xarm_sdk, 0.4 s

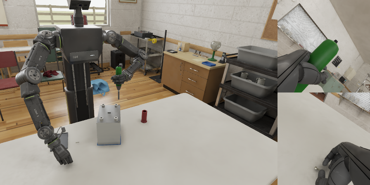R 559 -259 10, -5 24 -97, 97 23 1, 4, tips 14 27 91, 15 51 91, 6 36 62, -8 34 55, -18 33 50. L 392 79 377, 12 -99 11, -96 -14 -24, 0, tips 13 -45 102, 17 -64 105, 3 -38 104, -10 -50 102, -24 -50 91. Base. Camera 1340 -369 791, -74 51 -44, 54 84 5
right.set_servo_cartesian([558.5, -259.1, 10.1, 179.7, -14.1, 103.5])
right.set_gripper_position(40)
right.move_thumb(14.3, 27.4, 90.6)
right.move_index(15.0, 51.0, 91.5)
right.move_middle(5.6, 36.4, 62.0)
right.move_ring(-8.0, 33.7, 55.2)
right.move_little(-17.7, 32.6, 50.0)
left.set_servo_cartesian([392.5, 78.7, 377.2, -65.3, -74.9, 163.0])
left.set_gripper_position(0)
left.move_thumb(13.2, -44.8, 101.9)
left.move_index(17.1, -64.5, 104.8)
left.move_middle(3.0, -37.7, 104.0)
left.move_ring(-10.3, -49.7, 102.4)
left.move_little(-23.7, -50.1, 91.2)
base.move(0.0, 0.0, 0.0)

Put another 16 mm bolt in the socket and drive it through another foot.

right.set_servo_cartesian([557.9, -256.7, -5.5, 179.3, -14.1, 103.1])
right.set_gripper_position(34)
right.move_thumb(15.1, 28.0, 90.0)
right.move_index(15.0, 51.5, 91.3)
right.move_middle(5.6, 36.6, 61.9)
right.move_ring(-8.1, 33.8, 55.1)
right.move_little(-17.5, 32.7, 49.6)
left.set_servo_cartesian([392.4, 78.9, 377.7, -66.5, -74.9, 164.2])
left.move_thumb(12.7, -70.7, 87.0)
left.move_index(17.4, -57.3, 104.6)
left.move_middle(5.2, -26.9, 98.3)
left.move_ring(-10.3, -49.6, 102.4)
left.move_little(-22.7, -49.4, 90.9)
base.move(0.0, -0.1, 0.0)
